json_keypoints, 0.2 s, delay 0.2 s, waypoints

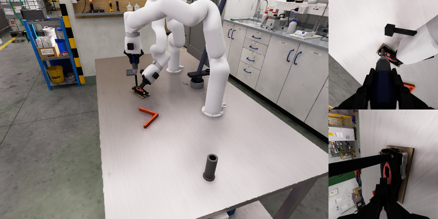R 399 -31 59, 74 32 -59, -54 -23 -81, 0. L 433 -79 220, 0 0 -100, -87 50 0, 34. Camera 621 1123 645, -26 -79 -56, -95 31 0
{"right": {"points": [310.4, -69.3, 129.4, 404.8, -28.6, 66.7, 394.0, -33.2, 50.5]}, "left": {"points": [433.6, -79.4, 340.0, 409.9, -65.5, 220.1, 456.9, -92.6, 219.9]}}

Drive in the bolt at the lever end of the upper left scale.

{"right": {"points": [310.4, -69.3, 129.3, 404.8, -28.6, 66.7, 394.0, -33.2, 50.5]}, "left": {"points": [432.9, -79.6, 337.6, 424.2, -74.3, 217.6, 441.6, -84.3, 217.6]}}
